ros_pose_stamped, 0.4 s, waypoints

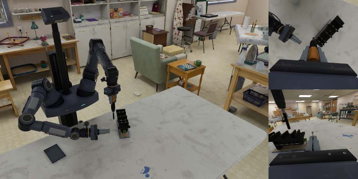R 580 69 128, 43 90 -6, 90 -43 0, 2. L 519 155 314, 0 0 -100, -17 99 0, 28. Base. Camera 1550 -424 1081, -70 52 -50, 59 81 1
right_pose: {position: {x: 0.5805, y: 0.0695, z: 0.1280}, orientation: {x: -0.616, y: -0.388, z: -0.578, w: 0.369}}
right_gripper: {position: 0.0017}
left_pose: {position: {x: 0.5192, y: 0.1554, z: 0.3135}, orientation: {x: 0.084, y: -0.996, z: -0.001, w: 0.002}}
left_gripper: {position: 0.0277}
base: {forward: 0.0000, left: 0.0000, turn_left: 0.000}

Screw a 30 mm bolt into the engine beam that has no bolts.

right_pose: {position: {x: 0.5808, y: 0.0692, z: 0.1278}, orientation: {x: -0.615, y: -0.388, z: -0.579, w: 0.369}}
right_gripper: {position: 0.0002}
left_pose: {position: {x: 0.5702, y: 0.0980, z: 0.3264}, orientation: {x: -0.144, y: -0.990, z: 0.000, w: 0.002}}
left_gripper: {position: 0.0000}
